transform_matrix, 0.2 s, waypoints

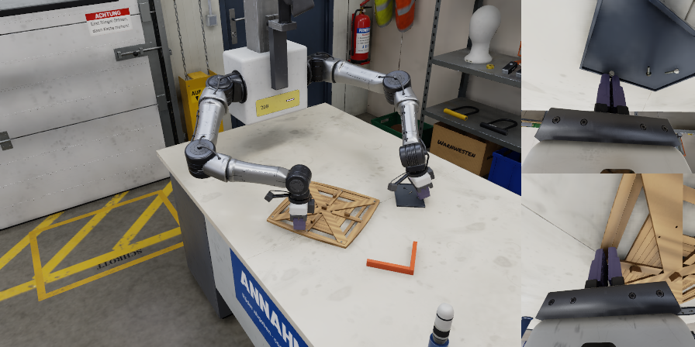R 581 -231 33, -1 0 -100, -79 62 1, 6. L 676 229 30, 14 31 -94, -91 41 0, 2. Base. Camera 1524 -851 896, -77 40 -51, 49 87 -6
right matrix: -0.617 -0.787 -0.006 0.581 -0.787 0.617 0.003 -0.231 0.002 0.007 -1.000 0.033; gripper: 0.006
left matrix: -0.390 -0.910 0.138 0.676 -0.855 0.414 0.314 0.229 -0.343 0.004 -0.939 0.030; gripper: 0.002
base: 0.000 0.000 0.000

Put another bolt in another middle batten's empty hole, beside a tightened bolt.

right matrix: -0.616 -0.788 -0.006 0.581 -0.788 0.616 0.005 -0.231 0.000 0.007 -1.000 0.033; gripper: 0.000
left matrix: -0.390 -0.910 0.138 0.676 -0.855 0.414 0.314 0.228 -0.343 0.004 -0.939 0.034; gripper: 0.000
